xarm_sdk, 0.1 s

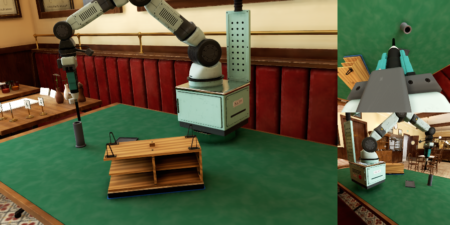R 447 -372 297, -1 -1 -100, -63 -78 2, 33. Camera 1178 846 573, -69 -66 -30, -67 74 -8
arm.set_servo_cartesian([447.3, -371.7, 296.7, 179.0, 0.0, -38.8])
arm.set_gripper_position(298)

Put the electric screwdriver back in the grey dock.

arm.set_servo_cartesian([430.3, -416.5, 290.5, 179.6, 0.0, -42.6])
arm.set_gripper_position(4)
